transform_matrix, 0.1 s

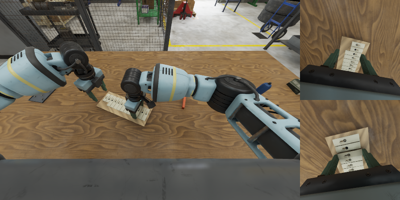R 459 62 791, 0 0 -100, -92 39 0, 72. L 521 255 852, 0 0 -100, 92 -39 0, 63. Base. Head 0 55. Camera 202 0 1250, 57 0 -82, 0 -100 0
right matrix: -0.393 -0.919 -0.001 0.459 -0.919 0.393 0.004 0.062 -0.003 0.003 -1.000 0.791; gripper: 0.072
left matrix: 0.393 0.920 0.001 0.521 0.920 -0.393 -0.001 0.255 0.000 0.002 -1.000 0.852; gripper: 0.063
base: 0.000 0.000 0.000
head: -0.001 0.959

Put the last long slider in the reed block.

right matrix: -0.393 -0.919 -0.001 0.458 -0.919 0.393 0.004 0.061 -0.003 0.003 -1.000 0.786; gripper: 0.068
left matrix: 0.392 0.920 0.002 0.521 0.920 -0.392 -0.001 0.255 0.000 0.002 -1.000 0.852
